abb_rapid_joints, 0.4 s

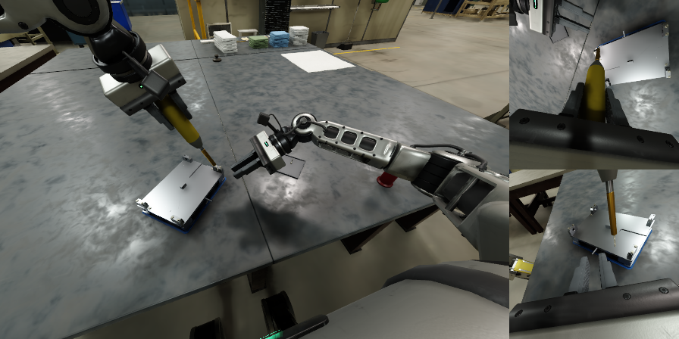R joints 48 49 -58 97 -62 56 -68, 443 -82 105, 0 88 -47, 100 1 0, 17. L joints 118 26 -105 97 104 -65 82, 488 26 260, 30 -25 -92, -18 93 -31, 34. Torso joints 348. Base. Head -18 47. Camera 116 -25 461, 65 -21 -73, -31 -95 0
T_ROB_R: MoveAbsJ [47.7,49.0,-58.1,96.6,-61.6,56.1,-68.1], vmax, fine, tool0;
T_ROB_R: g_MoveTo 17.0;
T_ROB_L: MoveAbsJ [118.4,26.0,-105.4,97.1,104.1,-64.7,82.4], vmax, fine, tool0;
T_ROB_L: g_MoveTo 33.6;
Set_torso [348.1];
Set_base [0.0,0.0,0.0];
Set_head [-18.2,46.9];

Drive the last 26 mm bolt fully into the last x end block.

T_ROB_R: MoveAbsJ [52.5,51.4,-58.8,92.4,-66.6,65.7,-76.4], vmax, fine, tool0;
T_ROB_R: g_MoveTo 13.0;
T_ROB_L: MoveAbsJ [115.0,13.6,-106.9,68.7,104.5,-76.3,63.8], vmax, fine, tool0;
T_ROB_L: g_MoveTo 0.0;
Set_head [-18.1,46.9];
